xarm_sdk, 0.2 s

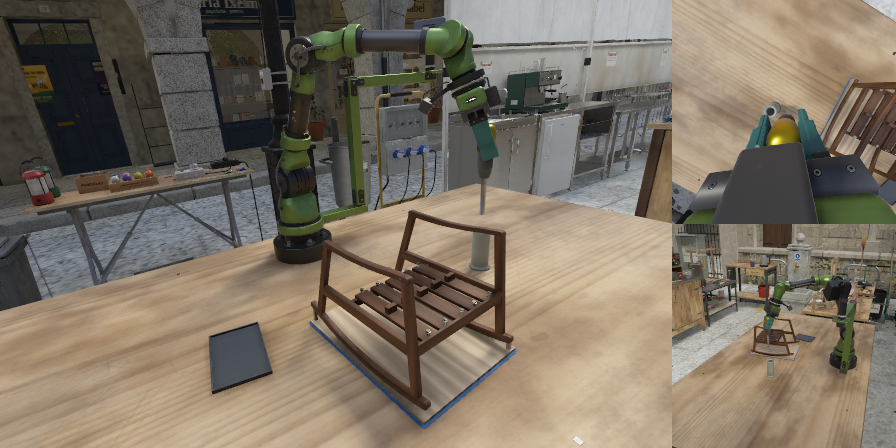R 400 271 288, 26 22 -94, 65 -76 0, 38. Camera 871 -317 416, -84 41 -35, 47 88 -9
arm.set_servo_cartesian([399.8, 270.5, 287.8, 179.9, -20.1, 40.4])
arm.set_gripper_position(343)

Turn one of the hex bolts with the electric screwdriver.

arm.set_servo_cartesian([430.5, 235.3, 313.8, 179.9, -20.1, 40.4])
arm.set_gripper_position(253)
